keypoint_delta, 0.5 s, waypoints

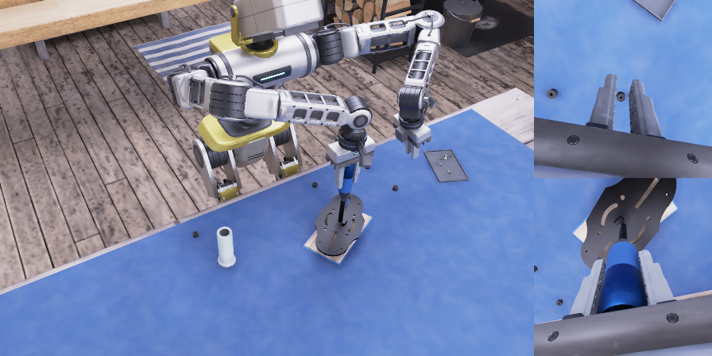R 201 894 966, 0 100 0, -88 0 -47, 35. L 426 971 1172, 22 97 11, 44 0 -90, 15. Base. Camera 1854, 0 68 74, 100 0 0

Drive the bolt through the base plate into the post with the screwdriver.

R500503500491501495509501505 L500500500 B500500500
